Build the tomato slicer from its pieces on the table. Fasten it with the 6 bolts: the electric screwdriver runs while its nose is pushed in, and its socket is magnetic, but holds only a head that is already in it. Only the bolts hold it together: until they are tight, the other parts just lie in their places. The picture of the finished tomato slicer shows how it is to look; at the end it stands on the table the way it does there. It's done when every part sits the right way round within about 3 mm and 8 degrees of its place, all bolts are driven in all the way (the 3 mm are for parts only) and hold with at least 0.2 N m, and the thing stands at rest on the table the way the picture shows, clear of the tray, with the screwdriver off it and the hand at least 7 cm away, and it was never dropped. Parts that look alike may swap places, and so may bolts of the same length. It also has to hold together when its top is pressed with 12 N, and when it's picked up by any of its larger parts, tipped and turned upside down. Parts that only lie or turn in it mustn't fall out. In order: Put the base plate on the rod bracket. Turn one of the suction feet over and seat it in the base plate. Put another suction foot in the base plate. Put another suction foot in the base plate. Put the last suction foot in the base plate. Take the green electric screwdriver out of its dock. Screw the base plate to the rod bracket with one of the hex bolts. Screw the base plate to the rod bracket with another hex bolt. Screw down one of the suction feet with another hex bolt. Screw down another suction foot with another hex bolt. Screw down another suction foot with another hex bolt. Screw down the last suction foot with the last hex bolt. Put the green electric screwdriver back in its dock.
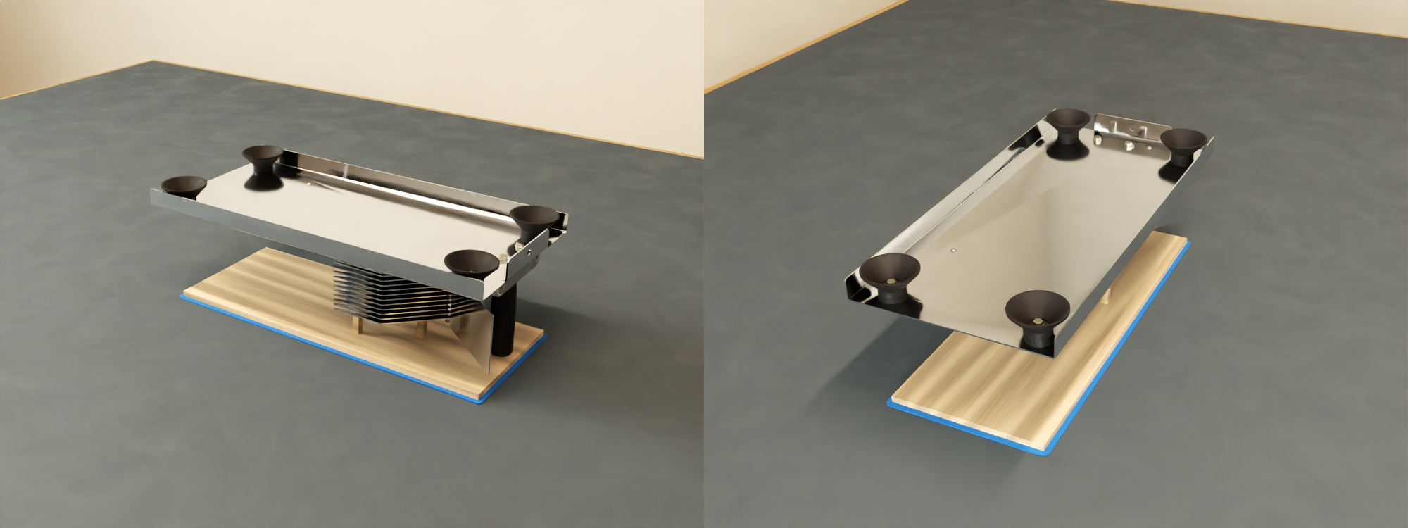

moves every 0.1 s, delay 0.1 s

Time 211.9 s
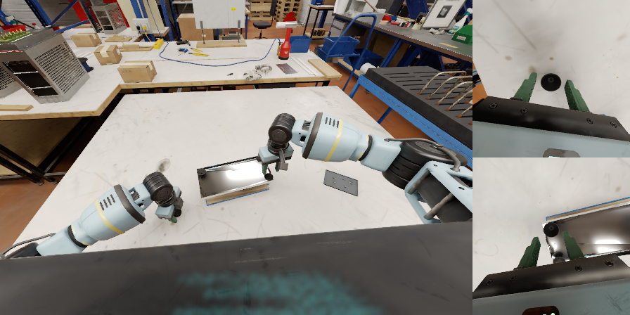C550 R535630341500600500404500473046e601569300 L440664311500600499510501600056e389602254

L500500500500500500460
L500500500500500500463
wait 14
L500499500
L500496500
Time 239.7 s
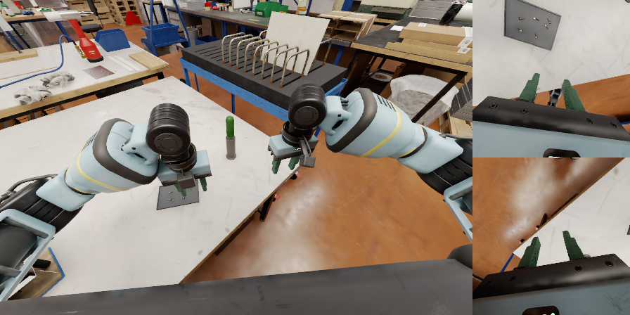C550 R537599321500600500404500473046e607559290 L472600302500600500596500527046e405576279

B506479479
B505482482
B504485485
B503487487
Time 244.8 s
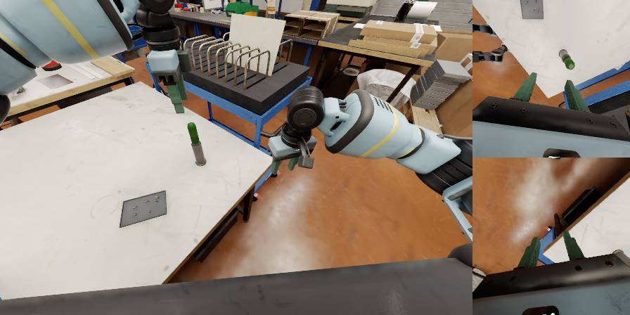C550 R537601321500600500404500473046e607559290 L465558344501600499487501599056e414521287

L494536525500476501500e512515507
L495538519500478500500
L496534514501481500500
L497524510501486500500
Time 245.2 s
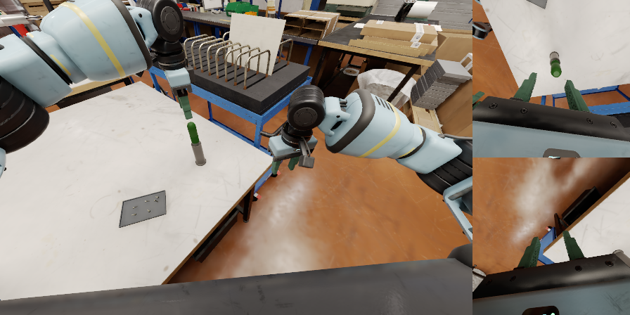C550 R537600321500600500404500473046e607559290 L462572354501600499453501588056e420526290

L498515506500492500500
L499507503500496500500
L500503501
hold
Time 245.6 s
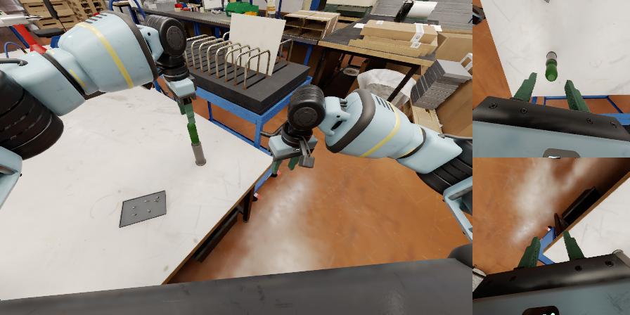C550 R537600321500600500404500473046e607559290 L462578357501600500443501582056e422531291

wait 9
L500501500
L501506501
L501513502
L500522502
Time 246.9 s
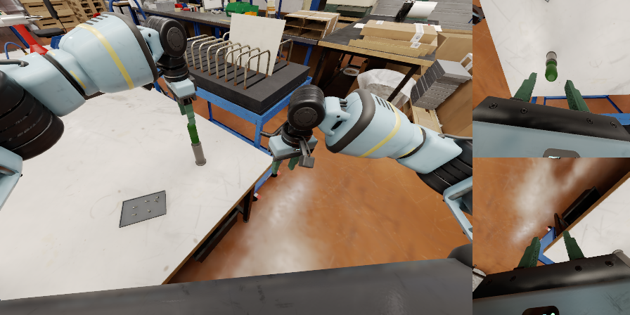C550 R537600321500600500404500473046e607559291 L462579357501600500443500582056e422531291

L500530502
L500534503e501514502
L501534503
L502530501
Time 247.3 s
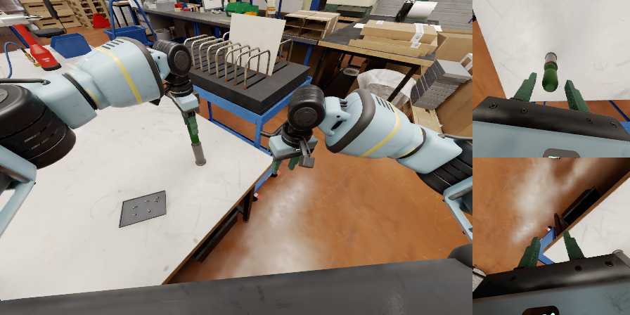C550 R537600321500600500404500473046e607559290 L462592358500600500443500582056e423538292

L502524500
L501517500
L501510500
L501505500
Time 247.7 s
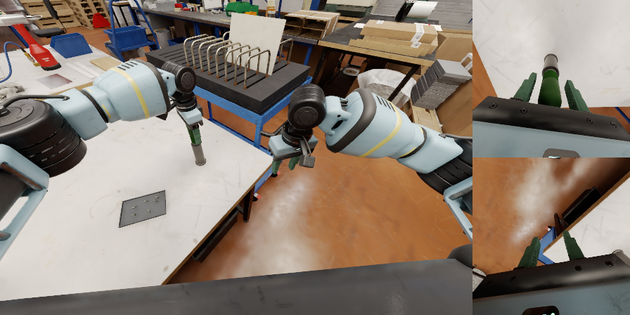C550 R537599321500600500404500473046e607559290 L463602358501600500443501582056e423543292

hold
hold
L500499500500500500460
L500499500500500500460
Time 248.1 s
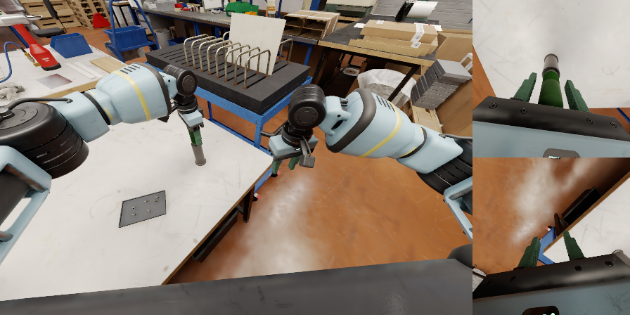C550 R537600321500600500404500473046e607559290 L463603358501600500443500582056e423543292

L500500500500500500460
L500500500500500500460
hold
hold
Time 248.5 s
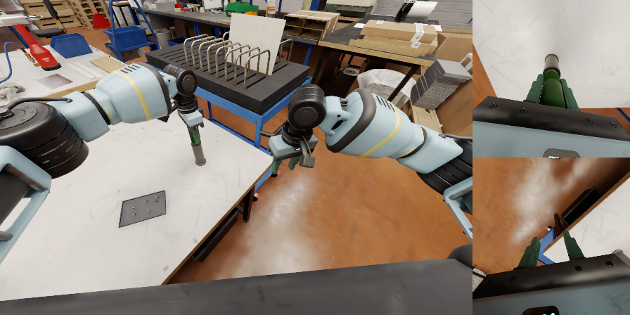C550 R537600321500600500404500473046e607559290 L463603358501600500443501582031e423543292

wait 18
L499499501
L499495501
L499487501
L501476501
L501467500
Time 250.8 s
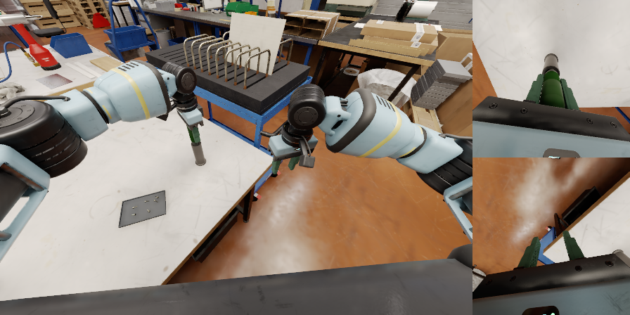C550 R537600321500600500404500473046e607559290 L463600358501600500443500582031e423542292

L499461500e501478499
L496460499
L496458498
L495459496500498500500
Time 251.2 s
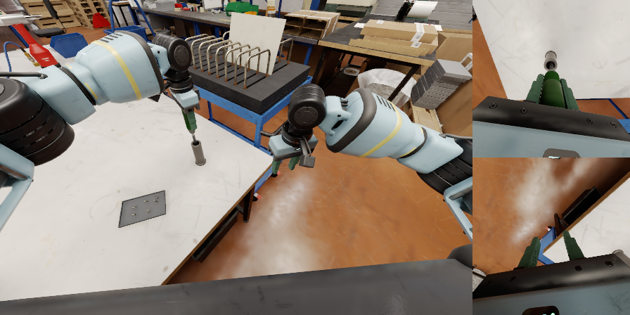C550 R537599321500600500404500473046e607559290 L462582358501600500443500582031e423531291

L492459491500495500500
L488461486500492500500e485478492
Re500501500 L484460483500489500500
L479466481500488500500e476481488
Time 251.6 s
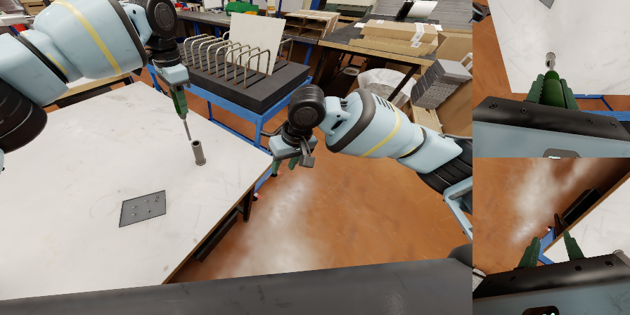C550 R537601321500600500404500473046e607559290 L458568355500600500437500578031e419526290

L474479476498487501500
L472478474500487500500
L469491471500486500500
L467496470499486500500
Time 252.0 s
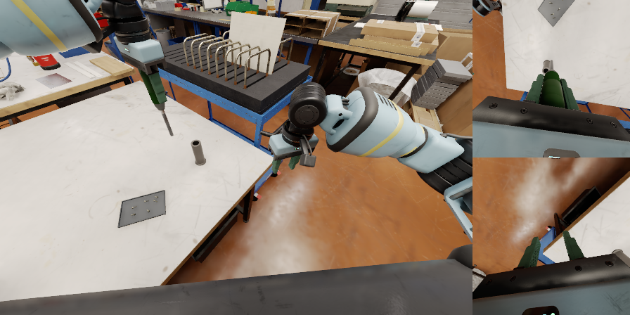C550 R537599321500600501404500473046e607559290 L448554344500600500424500565031e405518282

L466499469499487500500e461500474
L467501468500487500500
L467502467499486500500
L467503468499486500500
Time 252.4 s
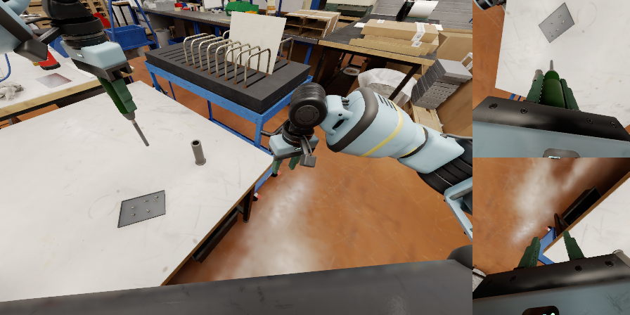C550 R537599320500600500404500473046e607559290 L433553331500600501412499547031e388518271

L467507470499487500500
L470512472499488500500e472508469
L474516474500489500500
L480515479500491500500
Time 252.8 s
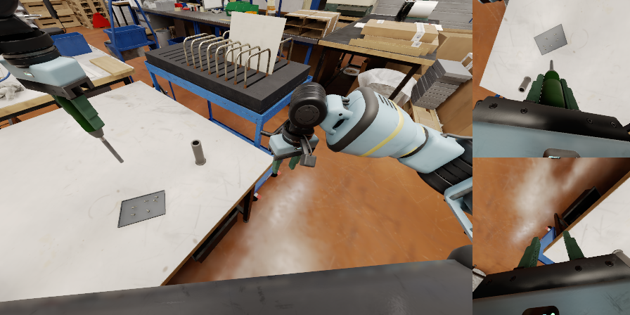C550 R537598321500600500404500473046e607558290 L419556317500600500404500529031e374522258

L488511486499494500500
L494506493499496500500
L498502497
hold
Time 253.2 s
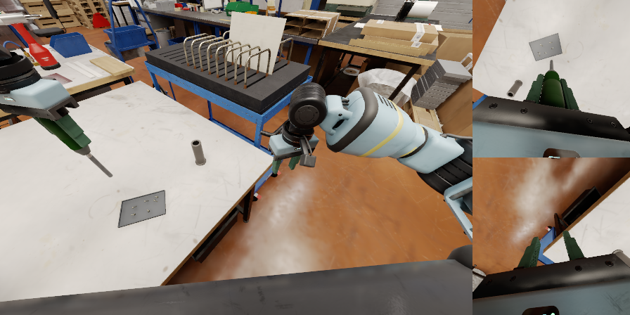C550 R537599321500600500404500473046e607559290 L413562311500600500402500519031e369525251

L500499500
hold
B500501502
B499503508
B497506519
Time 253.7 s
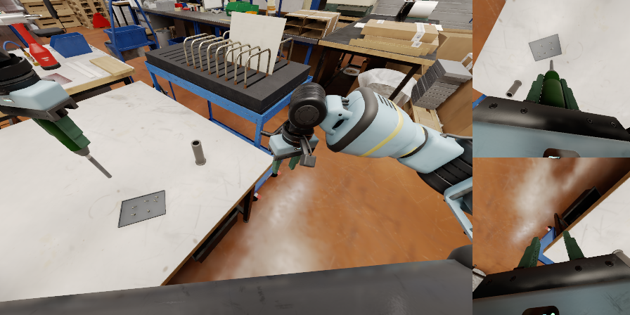C550 R537599321500600500404500473046e607559290 L413562310500600500402500518031e368525250

B495510531
B494513542
B492516551
B491519560
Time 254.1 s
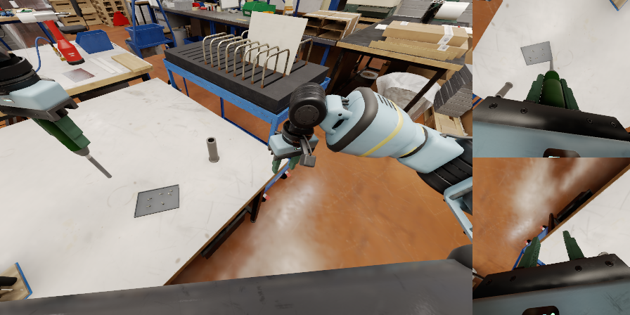C550 R537599321500600500404500473046e607559290 L413562310500600500402500518031e368525250

B490521566
B489522572
B488523575
B488524577
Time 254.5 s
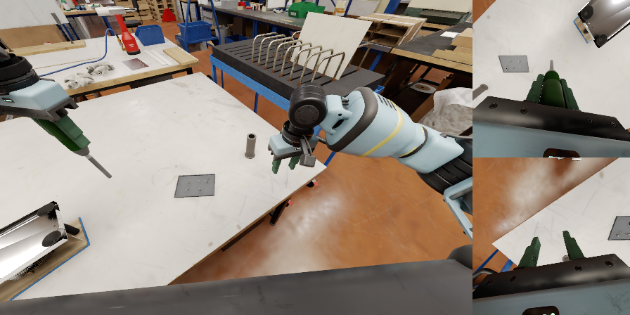C550 R537599321500600500404500473046e607559290 L413562310500600500402500518031e368525250

B488524575
B488523575
B489522571
B490520566
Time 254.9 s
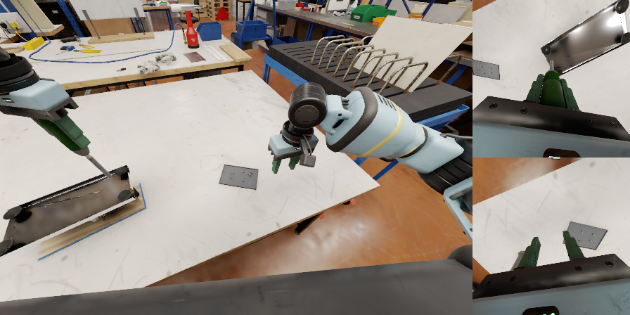C550 R537599321500600500404500473046e607559290 L413562310500600500402500518031e369525250

B491518558
B492516551
B494513541
B496510531
